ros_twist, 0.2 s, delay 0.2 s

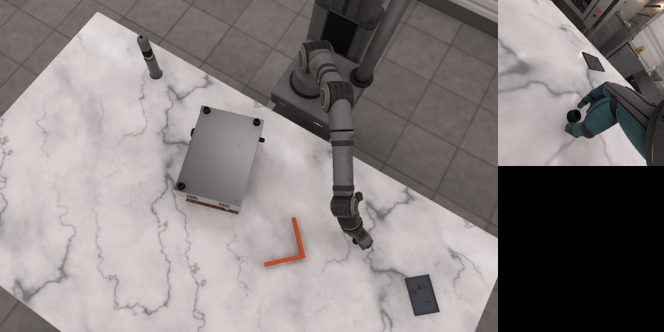R 501 425 776, 0 0 -100, 26 96 0, 21, tips 13 16 105, 13 63 105, 5 37 62. Base. Camera 843 228 2072, -27 -17 -95, -54 84 0

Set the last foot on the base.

twist: {linear: {x: 0.000, y: 0.000, z: 0.000}, angular: {x: 0.00, y: 0.00, z: 0.00}}
gripper: {position: 0.020}
thumb: {thumb_x: 0.000, thumb_y: 0.012, thumb_z: 0.000}
index: {index_x: 0.000, index_y: -0.009, index_z: 0.000}
middle: {middle_x: 0.000, middle_y: 0.000, middle_z: 0.000}
cmd_vel: {linear: {x: 0.000, y: 0.000}, angular: {z: 0.00}}
